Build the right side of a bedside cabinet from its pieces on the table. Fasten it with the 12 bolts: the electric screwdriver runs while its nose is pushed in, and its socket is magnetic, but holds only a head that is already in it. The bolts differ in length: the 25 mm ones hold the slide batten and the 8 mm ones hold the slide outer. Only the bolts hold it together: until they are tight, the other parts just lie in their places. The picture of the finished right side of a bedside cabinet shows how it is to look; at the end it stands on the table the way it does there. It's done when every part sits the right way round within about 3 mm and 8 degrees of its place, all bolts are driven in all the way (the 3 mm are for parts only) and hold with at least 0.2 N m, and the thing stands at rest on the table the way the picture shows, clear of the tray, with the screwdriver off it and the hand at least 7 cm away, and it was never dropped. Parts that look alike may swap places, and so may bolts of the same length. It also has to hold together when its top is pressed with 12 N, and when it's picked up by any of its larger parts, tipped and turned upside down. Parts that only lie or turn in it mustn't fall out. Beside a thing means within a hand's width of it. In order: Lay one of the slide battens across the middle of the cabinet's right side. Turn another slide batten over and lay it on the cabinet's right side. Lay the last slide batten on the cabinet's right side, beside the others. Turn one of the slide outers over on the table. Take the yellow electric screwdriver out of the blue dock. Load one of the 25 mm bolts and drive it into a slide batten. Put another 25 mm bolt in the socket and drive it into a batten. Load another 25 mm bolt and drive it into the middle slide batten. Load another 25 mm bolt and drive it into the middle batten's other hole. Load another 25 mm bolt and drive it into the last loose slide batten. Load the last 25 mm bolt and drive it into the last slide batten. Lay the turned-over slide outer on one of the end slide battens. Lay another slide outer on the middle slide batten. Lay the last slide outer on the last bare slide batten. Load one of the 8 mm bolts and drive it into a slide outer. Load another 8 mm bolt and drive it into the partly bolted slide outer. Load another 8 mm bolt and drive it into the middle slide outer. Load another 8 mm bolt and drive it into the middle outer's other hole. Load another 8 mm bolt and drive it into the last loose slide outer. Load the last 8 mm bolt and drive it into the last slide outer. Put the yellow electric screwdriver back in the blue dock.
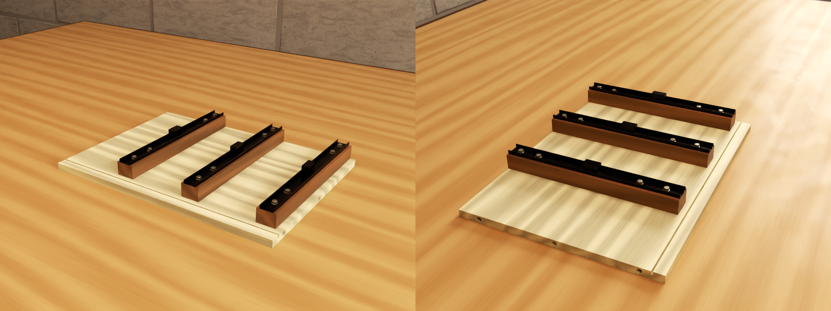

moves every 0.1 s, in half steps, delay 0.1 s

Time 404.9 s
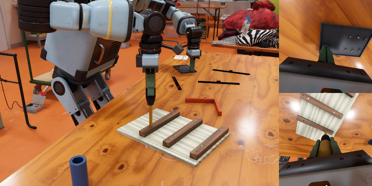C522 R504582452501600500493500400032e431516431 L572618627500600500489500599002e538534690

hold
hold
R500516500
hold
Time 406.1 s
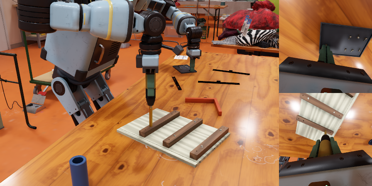C522 R504582452501600500493500400032e431517431 L572618627500600500489500599002e538534690

R498516499
hold
hold
R500516500
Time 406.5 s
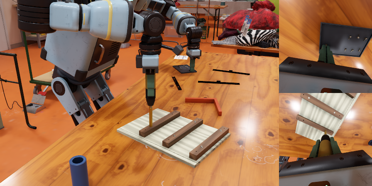C522 R504582452501600500493500400032e431517430 L572618627500600500489500599002e538534690

hold
hold
R500518500
hold
hold
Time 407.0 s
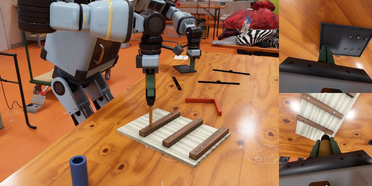C522 R504582452501600500493500400032e431517431 L572618627500600500489500599002e538534690

hold
hold
hold
hold
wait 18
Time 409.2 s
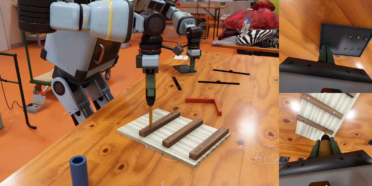C522 R504582452501600500493500400032e431517430 L572618627500600500489500599002e538534690

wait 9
R500516500 L501498498
R500508500 L500484500
R498500499 L500470496499498502500
R498494499 L502462478496490502500
R502496501500500500500 L504464455491480504500
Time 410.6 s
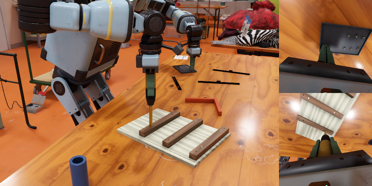C522 R504581452501600500493500400032e430517430 L572614626499600499487501599002e538533690

R508498507494500506500 L508476425484466507500
R514498515486500512500 L511488404478456510500
R521502524480500518500e579488505 L514490392476452513500
R523504528477500523500 L513488389476450513500e532528454
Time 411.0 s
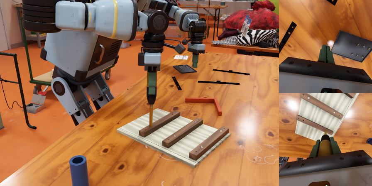C522 R506581454496600495493494400032e436516431 L573609612496599488465510593002e542536685

R525506529475500522500 L511484390476448513500
R524508526476500521500 L512478391475448515500
R522504522480500518500 L507486392475450518500
R514492515486500512500 L511484392476452521500
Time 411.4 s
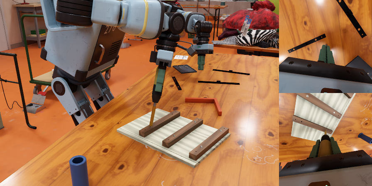C522 R511583460479595476496475403032e458513435 L576606588494595468431519570002e549542675

R506470509 L511484390477452523500
R507456504500498500500 L511484390476454525500
R523452516511494497500 L510486394476456525500e516526442
R544462531524488496500 L512490402478458524500
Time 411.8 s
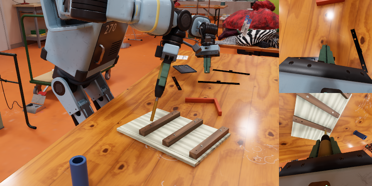C522 R514577462475593472498470405032e464510438 L579601561492585448407513534002e554550659

R567474548536482494500 L511490420483466520500
R580484558543480491500 L508494440486474515500
R587488562547478488500 L507496462489484510500
R588486563548478487500 L503496479494490506500
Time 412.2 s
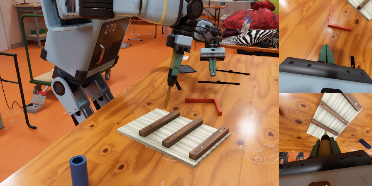C522 R526572471481598492508493401032e469511440 L581600546494578437401502512002e555554652

R588486563547478484500 L501496491
R588486563546478481500
R588486563545480480500
R587486564544480478500
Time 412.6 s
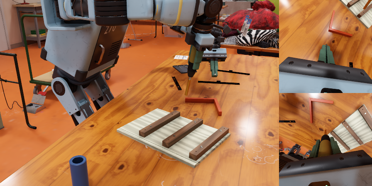C522 R546569485490597524526526407032e478516445 L581599543495576435400500507002e555555650

R588486563543480475500
R589488561544482473500
R586488559542482474500
R578494557536484475500
